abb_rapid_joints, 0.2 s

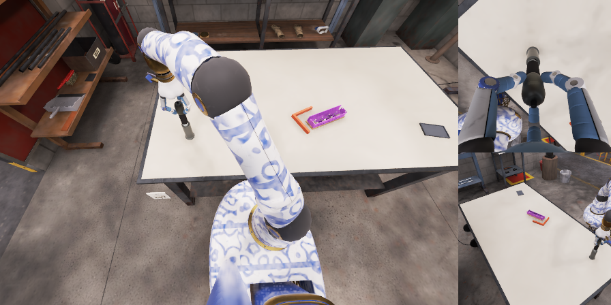R joints -43 36 -9 73 3 73 94, 495 322 192, 2 -4 -100, 52 -86 4, 29, tips 0 -24 146, 18 10 146, -21 10 146. Torso joints 454. Base. Camera 5 148 700, 48 -2 -88, -5 -100 0
MoveAbsJ [-42.9,35.5,-8.7,72.6,2.9,72.9,93.8], vmax, fine, tool0;
g_MoveTo 28.9;
Set_thumb [0.0,-23.8,145.7];
Set_index [17.9,9.6,145.8];
Set_middle [-20.9,10.2,145.8];
Set_torso [454.4];
Set_base [0.0,0.0,0.0];

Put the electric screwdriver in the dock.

MoveAbsJ [-42.9,35.6,-8.7,73.0,2.9,72.5,93.9], vmax, fine, tool0;
g_MoveTo 13.8;
Set_thumb [-2.0,-0.6,133.7];
Set_index [4.8,0.7,138.7];
Set_middle [4.1,-12.8,126.8];
